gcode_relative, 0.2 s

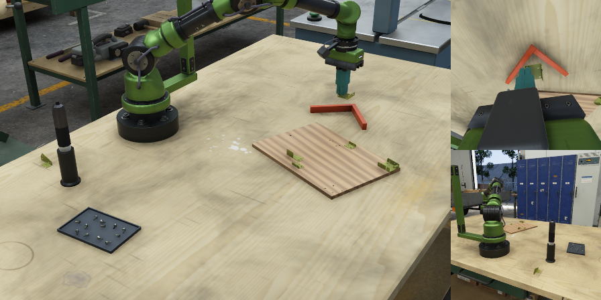R 391 392 833, 1 0 -100, 100 -7 1, 0. Camera 1064 -1059 1503, -53 70 -48, 80 59 -2

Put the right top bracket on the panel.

G91 G1 X29.1 Y-34.9 Z0.3 A-0.4 B0.1 C-10.7 S0.0
